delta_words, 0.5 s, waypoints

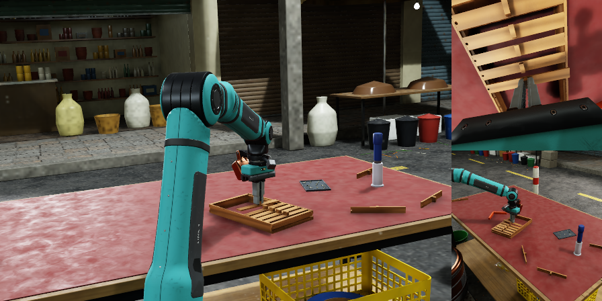R 84 477 1623, -3 100 -3, -78 -4 -63, 7. Base. Camera 532, -1 19 98, 100 5 0

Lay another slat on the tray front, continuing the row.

R right 1 down 7 away 2 tipaway 1 tipright 1 close 7 B500500500
